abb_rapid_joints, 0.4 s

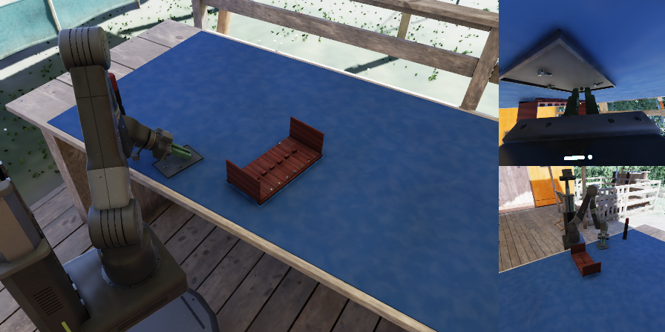R joints -62 38 124 -79 53 -23, 394 233 20, 72 -33 -61, 41 91 -1, 11. Torso joints 303. Base. Camera -75 -755 958, 44 59 -68, 79 -61 -2
MoveAbsJ [-62.2,37.5,124.1,-78.8,53.4,-23.2], vmax, fine, tool0;
g_MoveTo 11.1;
Set_torso [302.8];
Set_base [0.0,0.0,0.0];

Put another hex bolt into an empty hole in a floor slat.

MoveAbsJ [-62.1,38.0,124.0,-78.8,53.3,-23.0], vmax, fine, tool0;
Set_base [0.0,-0.1,0.0];
